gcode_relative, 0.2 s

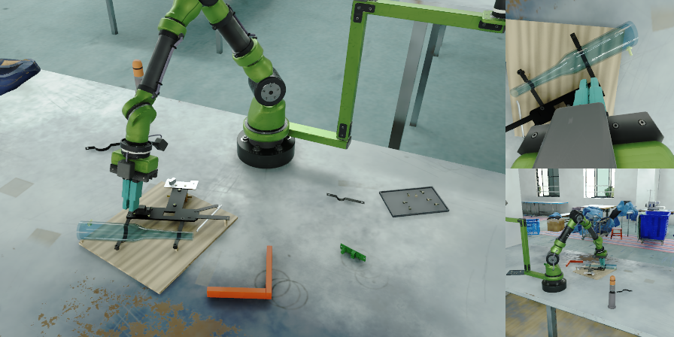R 419 -165 72, 35 -3 -94, 7 -100 6, 6. Camera 1054 430 787, -73 -33 -60, -41 91 0

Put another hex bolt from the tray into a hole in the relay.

G91 G1 X0.4 Y-1.0 Z-7.0 A0.5 B0.1 C-0.1 S0.1
